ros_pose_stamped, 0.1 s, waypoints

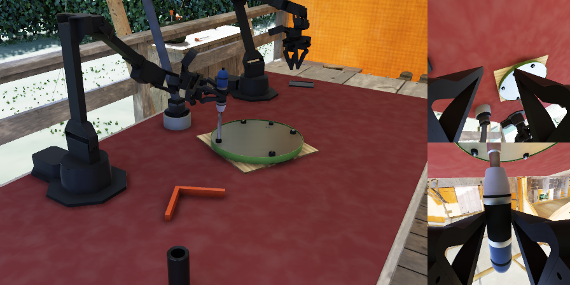R 254 -90 192, 89 42 -20, -41 91 6, 31. L 296 336 190, 12 -33 -94, 76 -58 30, 44. Camera 879 -1085 589, -50 75 -43, 83 55 0
right_pose: {position: {x: 0.2536, y: -0.0899, z: 0.1917}, orientation: {x: -0.145, y: 0.761, z: 0.157, w: 0.613}}
right_gripper: {position: 0.0313}
left_pose: {position: {x: 0.2958, y: 0.3358, z: 0.1901}, orientation: {x: 0.889, y: 0.422, z: -0.017, w: 0.178}}
left_gripper: {position: 0.0440}

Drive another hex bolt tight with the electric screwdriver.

right_pose: {position: {x: 0.2534, y: -0.0896, z: 0.1891}, orientation: {x: -0.146, y: 0.762, z: 0.158, w: 0.611}}
right_gripper: {position: 0.0266}
left_pose: {position: {x: 0.2962, y: 0.3351, z: 0.1896}, orientation: {x: 0.889, y: 0.421, z: -0.015, w: 0.180}}
